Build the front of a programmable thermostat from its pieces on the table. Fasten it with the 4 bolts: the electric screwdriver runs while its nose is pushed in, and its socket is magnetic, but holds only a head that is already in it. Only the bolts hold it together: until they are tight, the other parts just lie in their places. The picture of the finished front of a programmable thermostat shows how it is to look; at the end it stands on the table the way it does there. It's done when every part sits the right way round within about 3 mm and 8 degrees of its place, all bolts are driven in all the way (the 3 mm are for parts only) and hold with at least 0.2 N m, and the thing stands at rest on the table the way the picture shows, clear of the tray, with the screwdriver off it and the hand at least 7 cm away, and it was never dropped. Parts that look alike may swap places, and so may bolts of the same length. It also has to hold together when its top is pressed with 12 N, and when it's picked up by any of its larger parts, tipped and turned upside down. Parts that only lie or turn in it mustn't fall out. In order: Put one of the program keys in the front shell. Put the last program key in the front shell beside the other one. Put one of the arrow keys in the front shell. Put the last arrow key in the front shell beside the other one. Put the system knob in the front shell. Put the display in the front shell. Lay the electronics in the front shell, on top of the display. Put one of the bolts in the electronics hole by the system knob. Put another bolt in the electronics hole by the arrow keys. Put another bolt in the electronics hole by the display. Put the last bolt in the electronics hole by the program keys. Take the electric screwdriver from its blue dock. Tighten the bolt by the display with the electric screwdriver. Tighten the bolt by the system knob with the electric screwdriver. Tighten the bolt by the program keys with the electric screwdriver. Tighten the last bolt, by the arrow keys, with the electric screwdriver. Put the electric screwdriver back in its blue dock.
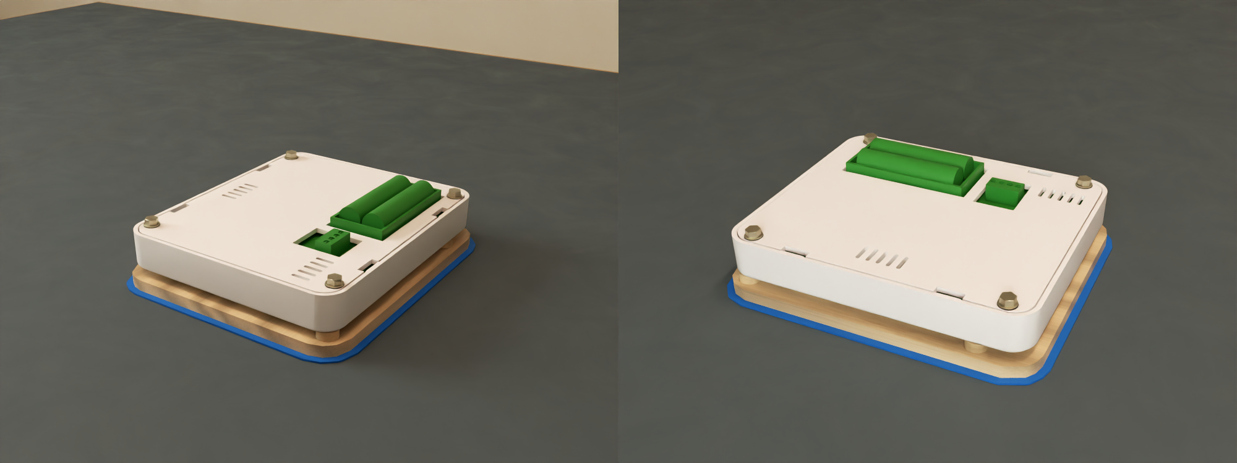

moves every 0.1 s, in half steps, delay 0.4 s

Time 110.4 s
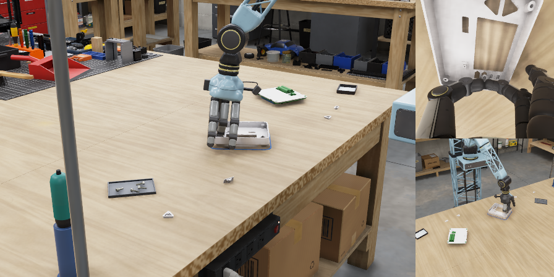C521 R509642631487599494504494400000t500488658i530595676m500509660r470595676e591485622

R503502499
R504502500
R504500500
R502500501500498496500
R500502500501498487500
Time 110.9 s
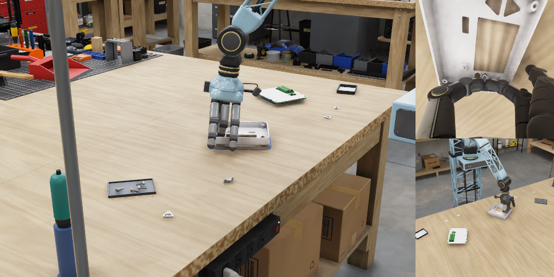C521 R509643631486599494504494400000t500488658i530595676m500509660r470595676e591486622

R496504498502500481500
R495504497502500477500
R496504498501500478500
R497504501501500483500
R498502499501502489500
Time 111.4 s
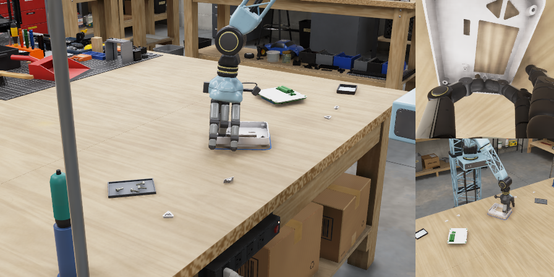C521 R509644631490599494504494400000t500488658i530595676m500509660r470595676e590486622

R498502499501502494500
R498502499500500496500
hold
R500500500
hold
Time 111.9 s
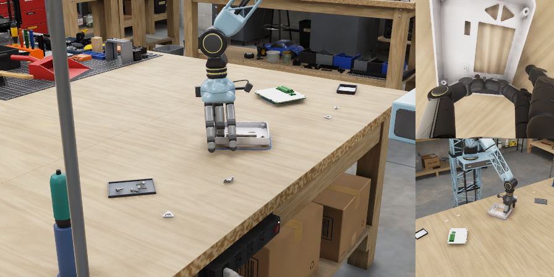C521 R509645631506600495503494400000t500488658i530595676m500509660r470595676e582490618

hold
hold
hold
hold
hold
